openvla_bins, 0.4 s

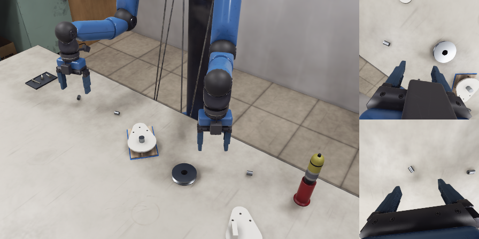R -406 -125 1287, -3 82 57, 96 19 -22, 94. L 103 80 1018, 0 80 59, -100 -1 1, 69. Base. Camera 818, 0 -76 -65

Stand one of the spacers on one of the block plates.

128 128 128 128 128 128 255 147 138 129 122 84 89 160 128 128 128
